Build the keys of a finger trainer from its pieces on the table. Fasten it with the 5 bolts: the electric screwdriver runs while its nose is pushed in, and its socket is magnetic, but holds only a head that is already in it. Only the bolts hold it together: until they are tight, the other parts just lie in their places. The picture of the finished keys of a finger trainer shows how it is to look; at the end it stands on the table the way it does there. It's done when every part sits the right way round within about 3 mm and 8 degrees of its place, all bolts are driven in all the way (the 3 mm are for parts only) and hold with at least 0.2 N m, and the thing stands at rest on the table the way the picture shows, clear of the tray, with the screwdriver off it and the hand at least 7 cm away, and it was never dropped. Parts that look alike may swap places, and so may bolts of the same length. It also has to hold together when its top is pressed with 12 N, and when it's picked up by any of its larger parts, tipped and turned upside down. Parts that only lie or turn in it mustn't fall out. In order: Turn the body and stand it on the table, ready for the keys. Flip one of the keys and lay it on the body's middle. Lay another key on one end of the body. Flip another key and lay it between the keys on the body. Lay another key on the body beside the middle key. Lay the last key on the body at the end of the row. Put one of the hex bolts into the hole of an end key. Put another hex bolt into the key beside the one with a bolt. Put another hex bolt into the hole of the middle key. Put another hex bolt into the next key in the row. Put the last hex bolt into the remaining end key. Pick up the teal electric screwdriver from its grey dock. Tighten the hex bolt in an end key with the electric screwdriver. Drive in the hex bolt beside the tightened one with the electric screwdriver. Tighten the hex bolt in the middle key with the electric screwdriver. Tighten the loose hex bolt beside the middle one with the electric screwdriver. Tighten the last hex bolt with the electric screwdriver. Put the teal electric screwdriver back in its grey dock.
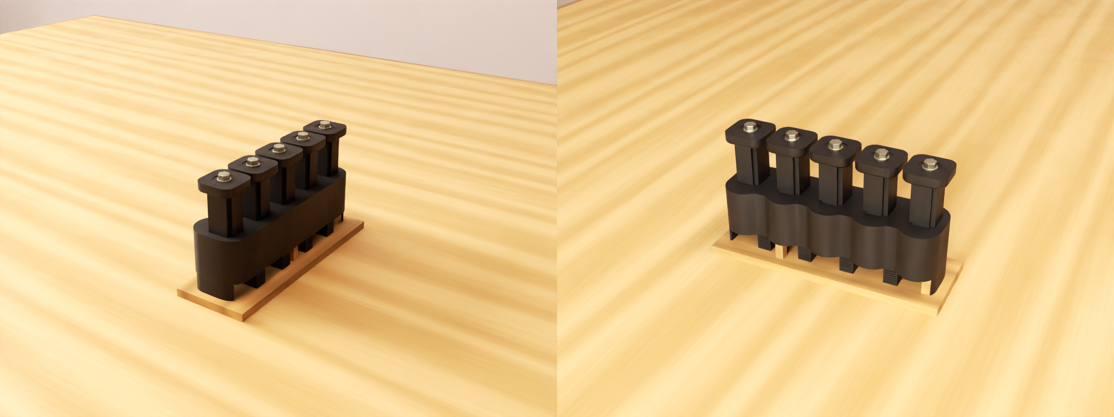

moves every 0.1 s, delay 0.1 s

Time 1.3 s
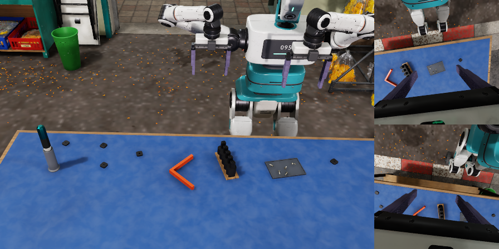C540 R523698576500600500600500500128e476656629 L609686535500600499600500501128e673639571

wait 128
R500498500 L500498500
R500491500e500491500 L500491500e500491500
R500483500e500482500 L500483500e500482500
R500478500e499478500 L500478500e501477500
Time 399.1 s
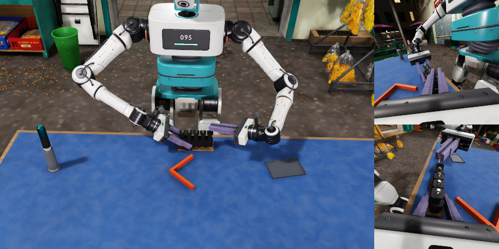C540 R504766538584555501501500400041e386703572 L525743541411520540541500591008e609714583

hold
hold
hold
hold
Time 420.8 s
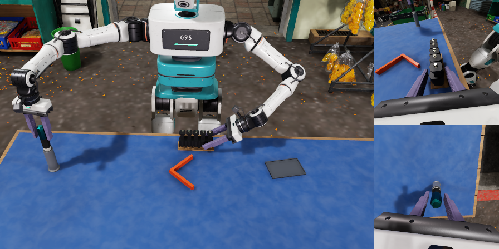C540 R361728500500600501402500519048e375663573 L517765538416554500500500600056e619709595

R500503500
L500500500
R500499500500500500460 L500500500500500500460
R500500500500500500460 L500500500500500500460
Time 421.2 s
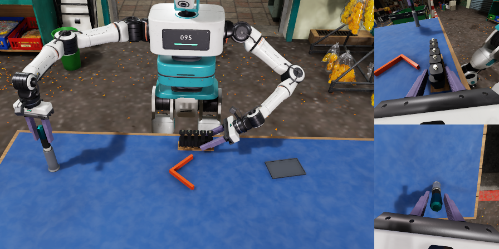C540 R361731500500600500402500519048e375663574 L515766538416554499499500600056e618710594

R500500500500500500460 L500500500500500500460
hold
L500500499500499500460
R500500500500500500471
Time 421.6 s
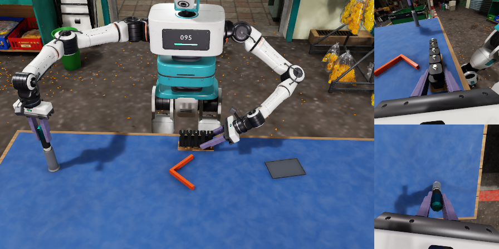C540 R361731500500600500402500519030e375663574 L515766538416554500500500600041e618710594

hold
hold
hold
hold
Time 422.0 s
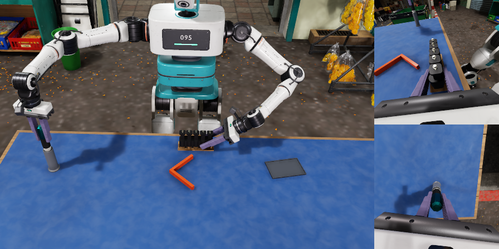C540 R361731500500600500402500519030e375663574 L515766538416554500499500600041e618710594

hold
hold
hold
hold
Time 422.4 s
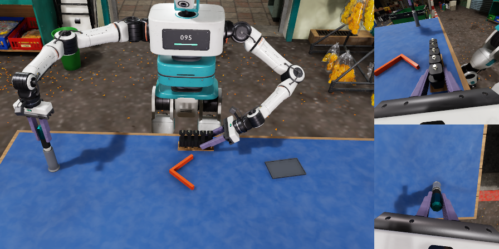C540 R361730500500600500402500519030e375663574 L515766538416554500499500600041e618710594

hold
hold
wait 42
R500496500
R500490500
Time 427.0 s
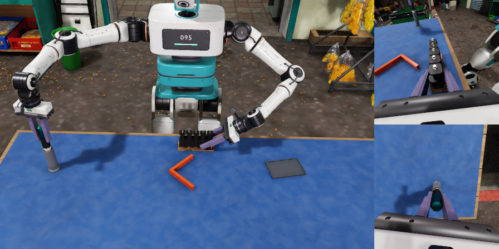C540 R361730500500600500402500519030e375663574 L515766538416554499499500600041e618710594

R500480500
R500469500
R500462500
R501459501
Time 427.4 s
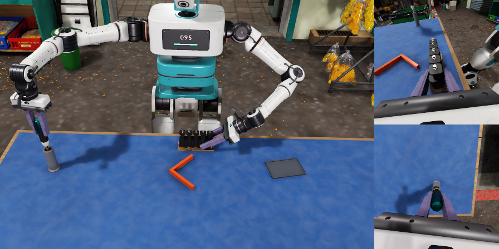C540 R361720500501600500402501519030e375661573 L515766538416554499499500600041e618710594

R502458501
R502458499
R507463500
R517472503500499500500
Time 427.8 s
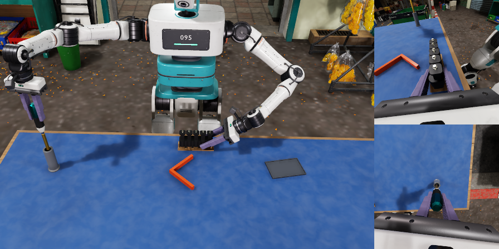C540 R362702500501600500402501519030e378653571 L515766538416554499499500600041e618710594

R529482508
R539492512500498500500
R546498513
R550500513501498499500
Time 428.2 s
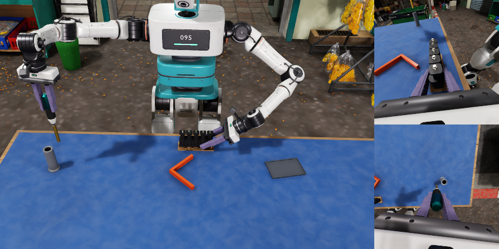C540 R375696504499600500401500516030e376651575 L515766538416554499499500600041e618710594

R551501513501497499500e496499506
R551502513
R551502513500498499500
R551503514500498499500
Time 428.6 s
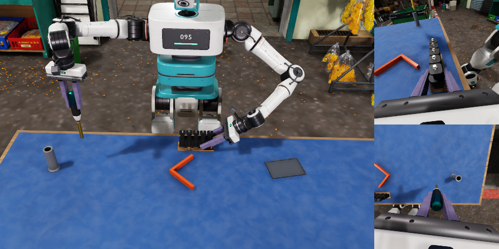C540 R398697510499600500401499513030e374651578 L515766538416554499499500600041e618710594

R550502514500498499500
R549502513501498499500e508495492
R550503513501498499500
R550502514500498499500
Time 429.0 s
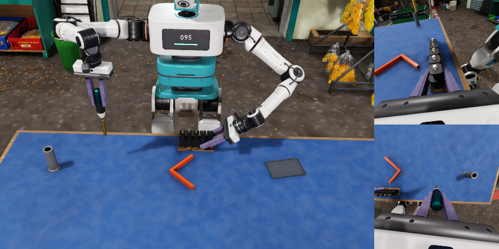C540 R419698517500600500401500510030e376650576 L515766538416554499499500600041e618710594

R551502514500497499500
R550503514
R549502513501498500500e519490482
R547500513500497500500
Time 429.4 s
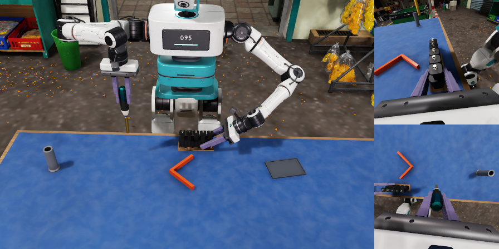C540 R441700524500600500400500507030e382648570 L515766538416554499499500600041e619710594

R547500513
R548500513500498499500
R549500513501497499500
R549500513
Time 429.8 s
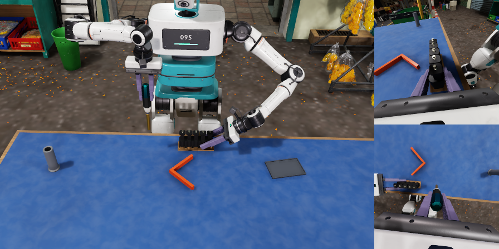C540 R462700530500600500400500503030e393643561 L515766538416554499499500600041e618710594

R549501514500498499500e535490484
R548502513499497499500
R540505511
R528509508500499500500
